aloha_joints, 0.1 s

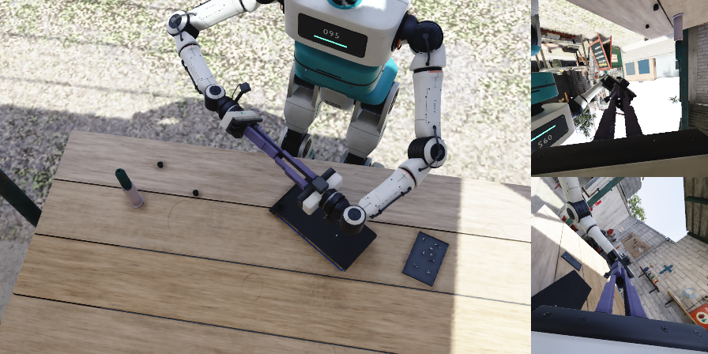R joints 42 54 -57 114 142 -18 -124, 478 -14 291, 35 94 0, 66 -24 71, 18. L joints 57 26 -50 63 142 -86 -85, 487 11 291, -34 -94 -1, 94 -34 0, 16. Torso joints 361. Base. Camera 1160 348 1661, -39 -23 -89, -44 90 -4
[0.987, 0.448, -0.869, 1.092, 2.478, -1.498, -1.485, 0.13, 0.726, 0.934, -0.993, 1.996, 2.476, -0.321, -2.163, 0.14, 0.361, 0.000, 0.000, 0.000]

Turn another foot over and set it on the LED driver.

[0.987, 0.449, -0.869, 1.093, 2.478, -1.497, -1.485, 0.00, 0.724, 0.936, -0.993, 1.999, 2.476, -0.319, -2.163, 0.26, 0.361, 0.000, 0.000, 0.000]
